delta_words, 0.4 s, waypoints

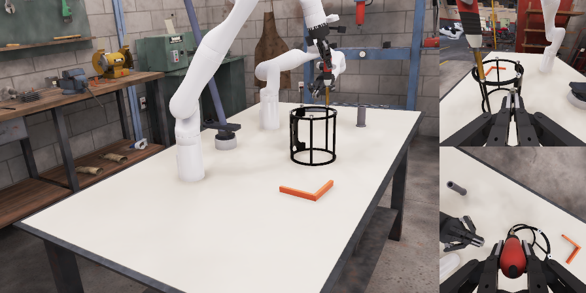R 398 221 1477, 28 96 -2, -6 0 -100, 31. L 384 368 1601, -52 28 -80, -84 -5 53, 3. Camera 588, -3 34 94, 100 8 0

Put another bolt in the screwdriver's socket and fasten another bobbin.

R down 10 near 1 tipaway 0 close 29 L left 14 up 4 near 63 tipnear 8 tipleft 2 close 3
